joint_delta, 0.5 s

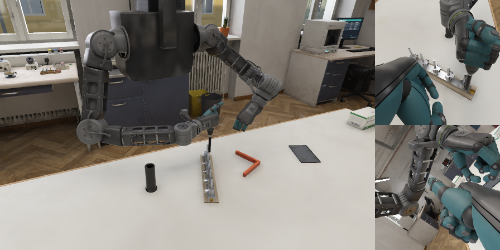R joints 10 22 -58 106 112 -45 -1, 212 156 237, -78 63 3, 63 77 5, 0, tips 65 95 80, 22 33 66, 5 31 60, -11 31 64. L joints 15 51 -26 119 82 -91 -19, 340 211 191, -44 10 -89, -31 92 26, 1, tips 17 -35 106, 18 -59 108, 7 -43 74, -10 -41 66. Torso joints 416. Base. Camera 997 -493 685, -74 49 -46, 55 84 1

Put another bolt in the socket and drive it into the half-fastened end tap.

R498505503493509493485500t498501500i500503496m500504498r500503495 L501500500500500500500499t500499500i500501500m499500500r500500500
